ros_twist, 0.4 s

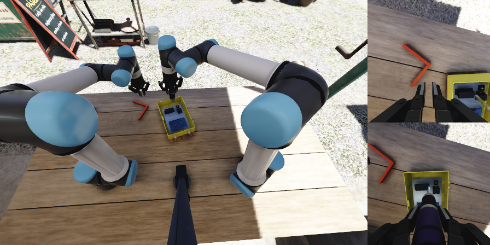R 476 31 239, 0 0 -100, 24 -97 0, 44. L 532 228 171, 0 0 -100, 23 -97 0, 13. Camera -94 -4 847, 50 -3 -87, -6 -100 0

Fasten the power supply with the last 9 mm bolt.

right_twist: {linear: {x: 0.000, y: 0.000, z: -0.008}, angular: {x: 0.00, y: 0.00, z: 0.00}}
right_gripper: {position: 0.035}
left_twist: {linear: {x: 0.000, y: 0.000, z: 0.000}, angular: {x: 0.00, y: 0.00, z: 0.00}}
left_gripper: {position: 0.013}
